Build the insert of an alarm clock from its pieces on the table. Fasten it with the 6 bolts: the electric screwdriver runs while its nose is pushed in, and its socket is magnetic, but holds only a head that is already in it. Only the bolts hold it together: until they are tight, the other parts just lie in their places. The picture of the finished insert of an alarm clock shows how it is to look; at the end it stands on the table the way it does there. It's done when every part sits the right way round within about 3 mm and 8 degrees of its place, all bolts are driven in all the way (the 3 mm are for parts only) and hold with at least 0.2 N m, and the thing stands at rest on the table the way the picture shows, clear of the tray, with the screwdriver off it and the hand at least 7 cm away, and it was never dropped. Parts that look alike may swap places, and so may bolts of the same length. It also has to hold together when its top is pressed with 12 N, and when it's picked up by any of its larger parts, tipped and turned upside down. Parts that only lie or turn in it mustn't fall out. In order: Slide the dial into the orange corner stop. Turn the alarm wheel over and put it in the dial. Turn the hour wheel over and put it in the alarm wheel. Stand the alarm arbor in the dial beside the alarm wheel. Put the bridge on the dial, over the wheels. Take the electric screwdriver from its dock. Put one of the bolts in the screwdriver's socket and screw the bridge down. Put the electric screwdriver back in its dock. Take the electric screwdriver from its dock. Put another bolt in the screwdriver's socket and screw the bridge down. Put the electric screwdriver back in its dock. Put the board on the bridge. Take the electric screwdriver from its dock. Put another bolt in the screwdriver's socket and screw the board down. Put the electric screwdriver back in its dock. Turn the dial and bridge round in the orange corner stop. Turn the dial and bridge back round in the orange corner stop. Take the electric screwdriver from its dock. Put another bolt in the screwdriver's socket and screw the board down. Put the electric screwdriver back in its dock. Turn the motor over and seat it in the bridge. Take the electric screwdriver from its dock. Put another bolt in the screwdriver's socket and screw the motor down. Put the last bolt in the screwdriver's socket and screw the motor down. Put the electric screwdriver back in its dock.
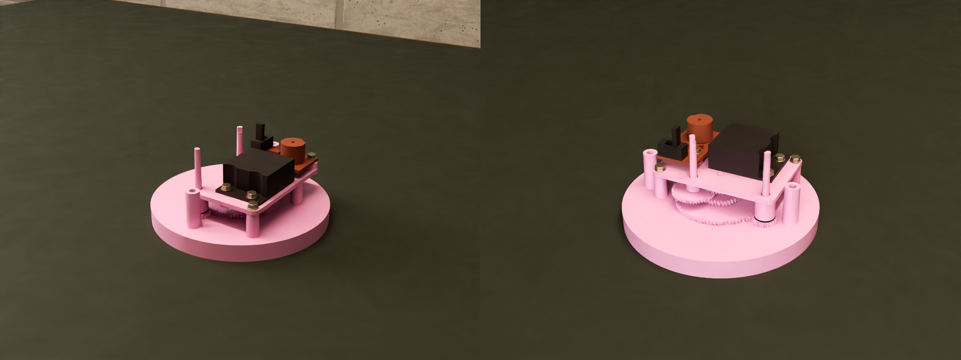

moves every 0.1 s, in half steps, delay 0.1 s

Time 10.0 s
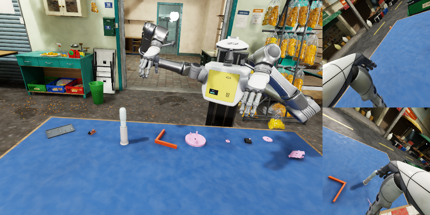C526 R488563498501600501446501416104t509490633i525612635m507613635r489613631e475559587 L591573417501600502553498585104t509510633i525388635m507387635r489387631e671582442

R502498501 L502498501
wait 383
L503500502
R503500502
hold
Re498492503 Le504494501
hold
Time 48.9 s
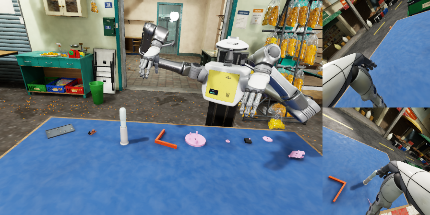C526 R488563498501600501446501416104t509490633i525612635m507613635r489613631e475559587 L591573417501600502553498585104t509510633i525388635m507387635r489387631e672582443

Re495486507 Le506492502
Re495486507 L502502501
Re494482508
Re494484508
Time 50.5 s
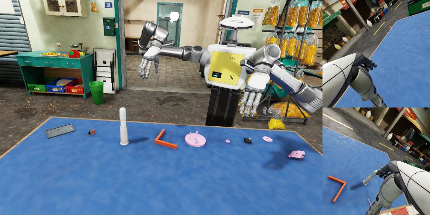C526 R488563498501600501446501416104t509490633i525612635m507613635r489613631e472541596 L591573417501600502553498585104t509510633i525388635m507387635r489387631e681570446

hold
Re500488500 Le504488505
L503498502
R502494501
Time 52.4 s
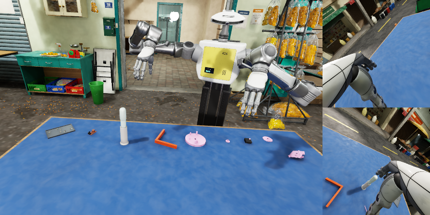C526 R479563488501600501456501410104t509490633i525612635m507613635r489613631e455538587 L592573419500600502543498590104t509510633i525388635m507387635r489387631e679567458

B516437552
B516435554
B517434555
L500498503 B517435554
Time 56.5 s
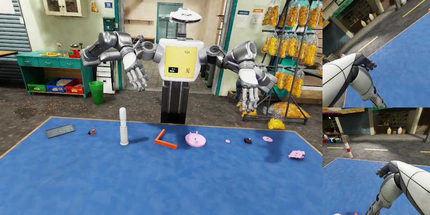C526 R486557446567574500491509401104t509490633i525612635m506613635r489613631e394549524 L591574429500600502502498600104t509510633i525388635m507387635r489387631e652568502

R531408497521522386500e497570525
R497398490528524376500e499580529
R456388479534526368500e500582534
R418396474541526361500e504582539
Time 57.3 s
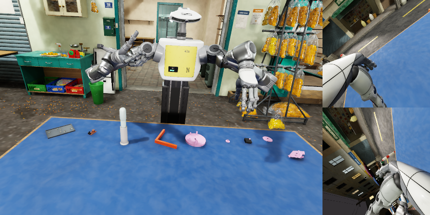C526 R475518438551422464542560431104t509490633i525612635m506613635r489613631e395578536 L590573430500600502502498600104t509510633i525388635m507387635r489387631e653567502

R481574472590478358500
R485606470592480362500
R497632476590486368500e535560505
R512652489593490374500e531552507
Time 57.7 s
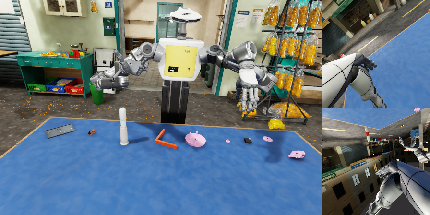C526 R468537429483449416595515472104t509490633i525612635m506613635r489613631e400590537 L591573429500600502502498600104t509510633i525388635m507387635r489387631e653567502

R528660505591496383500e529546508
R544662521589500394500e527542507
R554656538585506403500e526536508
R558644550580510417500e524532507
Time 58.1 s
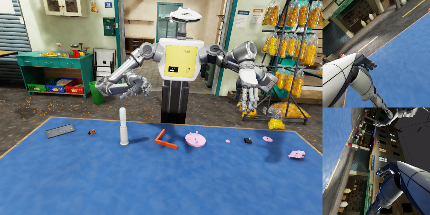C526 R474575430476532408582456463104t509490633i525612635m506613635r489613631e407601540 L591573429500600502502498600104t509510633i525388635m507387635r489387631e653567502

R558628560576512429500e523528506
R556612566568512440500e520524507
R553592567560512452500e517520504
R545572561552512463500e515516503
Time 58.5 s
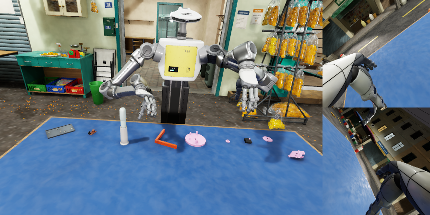C526 R487604444499581442551450430104t509490633i525612635m506613635r489613631e412608543 L591573429500600502502498600104t509510633i525388635m507387635r489387631e653567502

R537556552542510471500e512512501
R527540541531508480500
R518526530521504488500
R509510516512502494500e501496496
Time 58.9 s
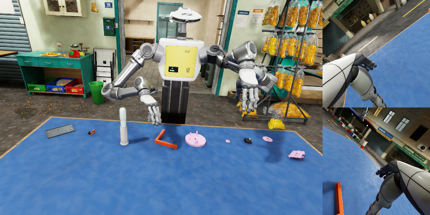C526 R495616455513593467537464414104t509490633i525612635m506613635r489613631e415612544 L591573429500600502502498600104t509510633i525388635m507387635r489387631e653568502

R503502507
hold
hold
hold
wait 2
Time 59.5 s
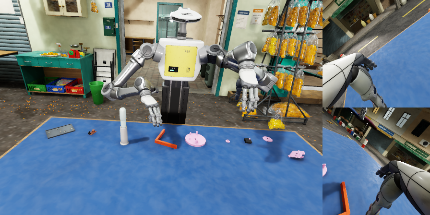C526 R495617456515594470536467413104t509490633i525612635m506613635r489613631e415611544 L591573429500600502502498600104t509510633i525388635m507387635r489387631e653567502

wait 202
Lt499504499i500495498m500498499
Lt498513494i500486493m500489494r500494497
Lt498522488i500475483m500480487r500486492
Lt498523485i500473479m500473480r500479485
Lt498516488i500483483m500483485r500479483
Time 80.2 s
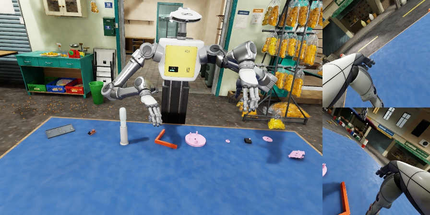C526 R495617456515594470536466413104t509490633i525612635m506613635r489613631e414611544 L591573429500600502502498600104t507527625i525370626m507373626r489377626e653567502

Lt499509492i500492490r500487488
Lm500496496r500493493
Lr500495495
hold
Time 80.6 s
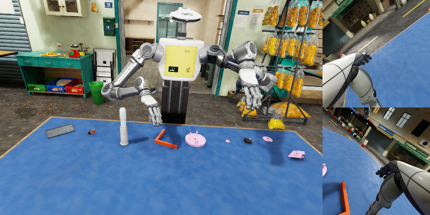C526 R495617456515594470536467413104t509490633i525612635m506613635r489613631e414611544 L591573429500600502502498600104t506539615i525358612m507359614r489360611e653567502

hold
hold
L498502503t500499501i500503503m500503503r500502503
L493512510500504500500t500495503i500506506m500507506r500506506
L486528517500512500500t501492507i500509509m500510509r500509509
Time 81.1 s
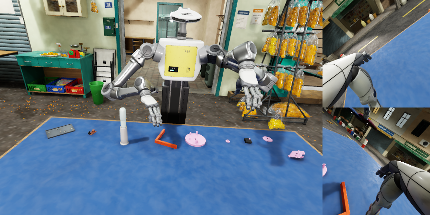C526 R495617456515594470536466413104t509490633i525612635m506613635r489613631e414611544 L591573429499600502502498600104t506539615i525358612m507358613r489357609e653568502

L477548530500518500500t501490509i500510509m500511509r500511509
L469564541500524500500t501492508i500506505m500505505r500505505
L461576549500528500500t500498503i500506504m500505504r500505504
L457582551499530502500t500497502i500504503r500504503
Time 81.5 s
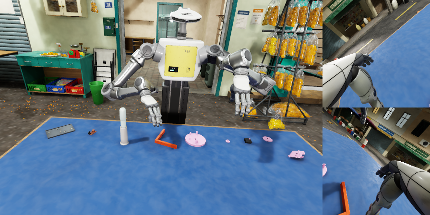C526 R495617456515594470536467413104t509490633i525612635m506613635r489613631e414611544 L586583435500600502515498599104t507529624i525369622m507369623r489368619e654574506

L457582555499530502500t499496501i500504502m500503501
L460578557500530500500t499481507i500510504m500506501
L463578557502530501500t499466510i499518506m500510502
L463580557502528501500t498466509i499517506m500510503
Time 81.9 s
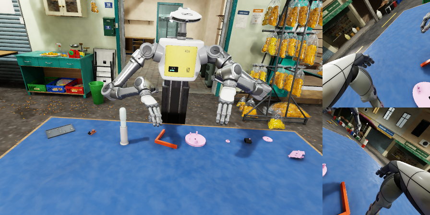C526 R495617456515594470536467413104t509490633i525612635m506613635r489613631e414611544 L576601446501600501537499593104t507523628i525375626m507373625r489372622e655585514

L459582555502528501500t498476503i500512503
L457580551500530500500t497527490i501485495m500492498
L458582549500530500500m500490498
L460580547500528503500
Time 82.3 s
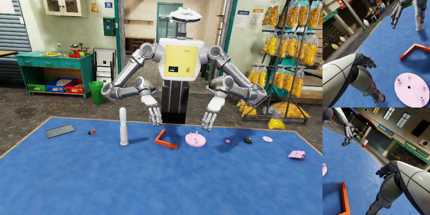C526 R495617456515594470536467413104t509490633i525612635m506613635r489613631e415611544 L567619457501600501556498583095t511496635i524388630m507381628r489372622e655595522

L462574547500528503500
L469564544500526500500
L476552534500520500500
L483538525500514500500
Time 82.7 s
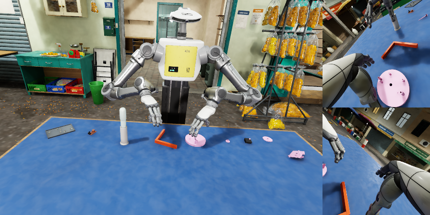C526 R495617456515594470536467413104t509490633i525612635m506613635r489613631e415611544 L559635467501600501572498569104t507524626i525373625m507373626r489372622e653603528

L491520513
L498508503499502502500
hold
hold
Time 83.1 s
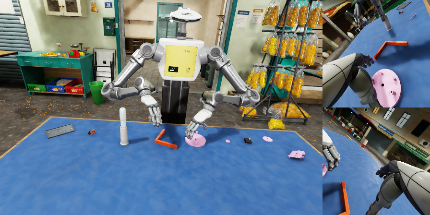C526 R495617456515594470536466413104t509490633i525612635m506613635r489613631e415611544 L556641470501600501577499564104t507524626i525373625m507373626r489372622e652605530

L500498503
hold
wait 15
L499504502
L499514502
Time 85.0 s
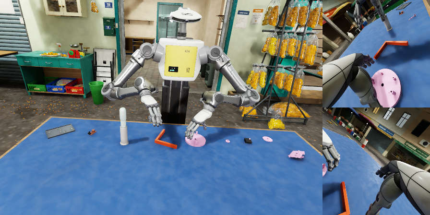C526 R495617456515594470536466413104t509490633i525612635m506613635r489613631e415611544 L556641470501600501577499564104t507524626i525373625m507373626r489372622e652605530

L498524503502500501500
L498532503502498501500
L499534502
L496530499
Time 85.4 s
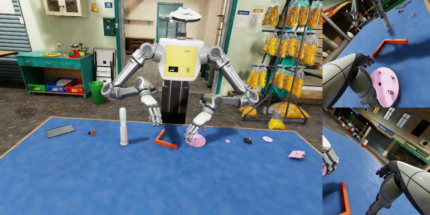C526 R495617456515594470536467413104t509490633i525612635m506613635r489613631e415611544 L556646470501600502576498565104t507524626i525373625m507373626r489372622e651608532

L497522500
L499516502
L500508503
L502504501
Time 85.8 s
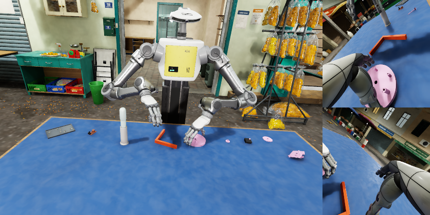C526 R495617456515594470536467413104t509490633i525612635m506613635r489613631e415611544 L555652470501600502576498565104t507524626i525373625m507373626r489372622e650610533

hold
hold
hold
L500498503
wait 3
L503500502
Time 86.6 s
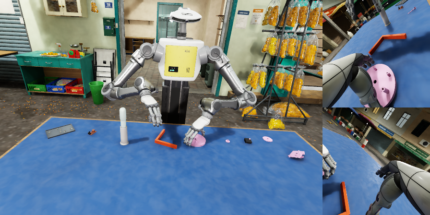C526 R495617456515594470536466413104t509490633i525612635m506613635r489613631e415611544 L555653470501600502576499565104t507524626i525373625m507373626r489372622e650610534

hold
hold
L500498503
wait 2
Lt500498500i500500501m500501501r500501501
Lt501494502i500504503m500505504r500505504
Lt501492504i500508505m500508506r500508506
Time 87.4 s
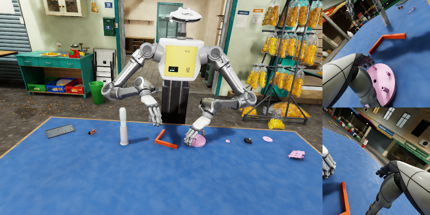C526 R495617456515594470536466413104t509490633i525612635m506613635r489613631e415611544 L556653471501600502576499565104t507523626i525373626m507373627r489373622e650610534

Lt501490506i500510507m500511507r500510507
Lt501491505i500511507r500506503
Lt499507497i500505503r500506503
Lt499505498i500505502m500504501r500505502
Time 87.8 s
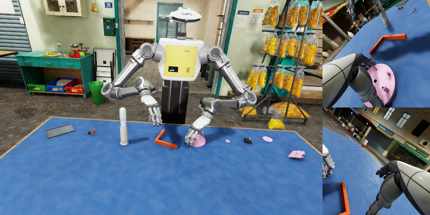C526 R495617456515594470536466413104t509490633i525612635m506613635r489613631e415611544 L556652470500600501576499565104t508516631i525381632m507379633r489383629e650610534

Lt501489504i499506502m500503500r500506502
Lt501486505m500504500
Lt501487505
Lt501489504i500504502
Lt500490503
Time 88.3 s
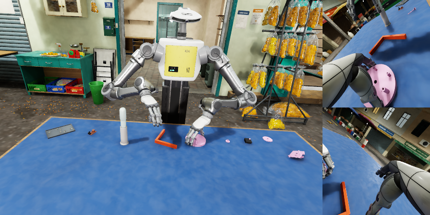C526 R495617456515594470536466413104t509490633i525612635m506613635r489613631e415611544 L556652471500600501576499565104t508518630i525383633m507381632r489387631e650610534

Lt500490503
Lt500490503
Lt500490503m500503501
L499504502501504498500t500490503
L496502502501510498500t500490503
L490502503501520498500t500491503
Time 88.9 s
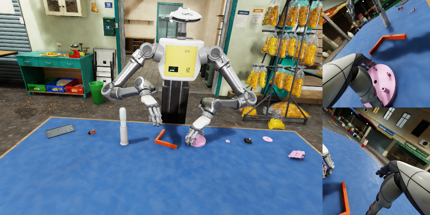C526 R495617456515594470536466413104t509490633i525612635m506613635r489613631e415611544 L556652470500600501577499564104t508517630i525383633m506382632r488387631e650610534

L485502504503528500500t499491503r501503501
L482500505503534500500t499491503
L482500505500538500500t499490503i499506502
L482500505500538500500t499490503
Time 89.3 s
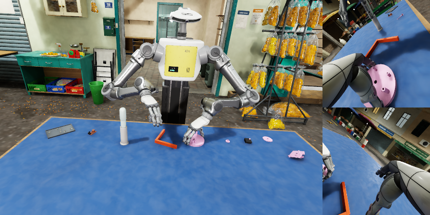C526 R495617456515594470536466413104t509490633i525612635m506613635r489613631e415611544 L553652471501600501587499549104t508518630i525384633m506383633r489387631e652605528

L482500502503538500500t499490503i499505501
L481500503503538500500t499490503
L481502506500538500500t499490503
L481502506500538500500t499490504i500504502
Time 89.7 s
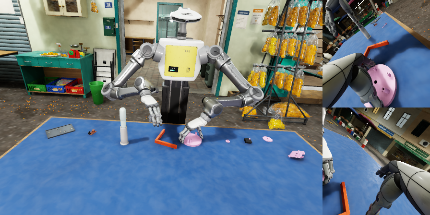C526 R495617456515594470536466413104t509490633i525612635m506613635r489613631e415611544 L549652471501600501597499522104t508518630i525385633m506383633r489387631e651597519

L481502506503538500500t499490503m501501501
L479502505503538500500t499490503i500506502
L479502505501538498500t499489504i500505502
L479504505500538500500t499489504m501500500r500501500
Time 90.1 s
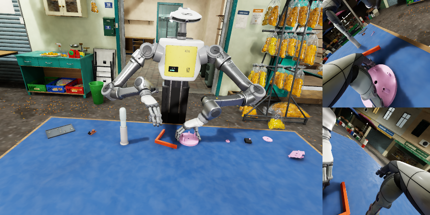C526 R495617456515594470536466413104t509490633i525612635m506613635r489613631e415611544 L545652472501600500600499494104t508519629i525385634m506384633r489388631e647591510

L479504505500540500500t499489504
L479504505501540498500t499489503
L479502505501538498500t499489503
L479502505501538498500t499489503r500502501
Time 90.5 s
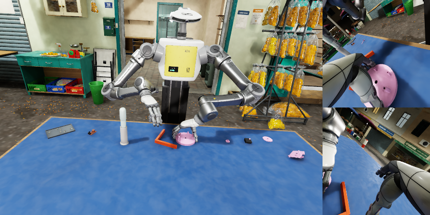C526 R495617456515594470536467413104t509490633i525612635m506613635r489613631e415611544 L540652473501600499594499466104t508518630i525384634m506383633r489388631e641587503

L481504506501540498500t499489503
L481502506501540498500t499490504r500501500
L481502506501538498500t499490504r500499500
L479502505500538497500t499489504
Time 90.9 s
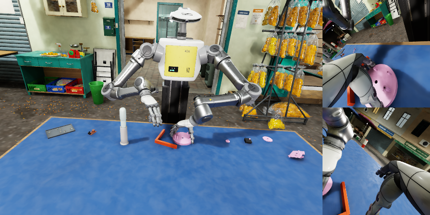C526 R495617456515594470536467413104t509490633i525612635m506613635r489613631e415611544 L536652474501600500581499441104t508518630i525384634m507383633r489389632e632585497

L481502503500538497500t499489503
L479502502500540500500t499490503
L481504503500538500500t499489504
L481504503500536497500t499490504
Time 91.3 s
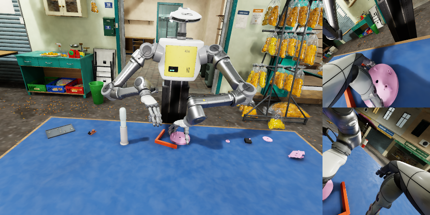C526 R495617456515594470536466413104t509490633i525612635m506613635r489613631e415611544 L532652475501600500561499421104t508518630i525384633m507383633r489388632e621584492

L482504505500534497500t499492502i500504501
L487504505500526500500t500497501i500501500
L491504506500516500500t500500499i500499500m500499500
L498502503498508499500t500502499i500499500m500497500r500499499
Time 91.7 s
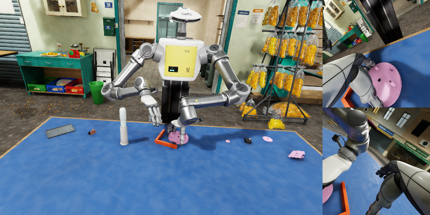C526 R495617456515594470536466413104t509490633i525612635m506613635r489613631e415611544 L529652475500600500541500409104t508517630i526383633m507385633r489388632e612583489

Lt500501499i500499500m500496499r500498499
L500502503t500502497i500499499
Lt500503497i500498498m501494497r500496498
Lt500502498i500496498
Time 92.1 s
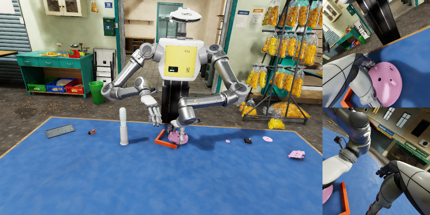C526 R495617456515594470536466413104t509490633i525612635m506613635r489613631e414611544 L528652475500600500538500408104t508519629i526381633m507383632r489386631e611583488

Lt500500499i500496497
Lt500499501i500496496
Lt500498503i500496496m500501501
Lt500497504
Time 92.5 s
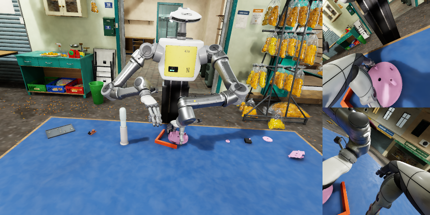C526 R495617456515594470536466413104t509490633i525612635m506613635r489613631e414611544 L528652475501600499538499407104t508519627i526380632m507378630r489383629e610583488

Lt500502501i500498499m500498499r500497499
Lt500504498i500499500m499495496r500495497
Lt500504497
Lt500503498i499498499m499496497r500496497
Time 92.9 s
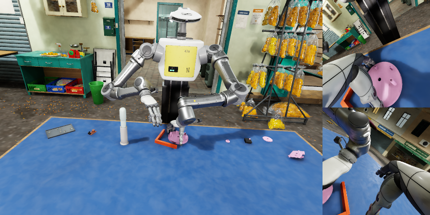C526 R495617456515594470536466413104t509490633i525612635m506613635r489613631e414611544 L528652475501600499538499408104t507521629i526377629m507376629r489380628e610583488

Lt500502499i499496497m500498499r500494496
Li500496496r500494496
Lt500501499
Lt500501499i500499499
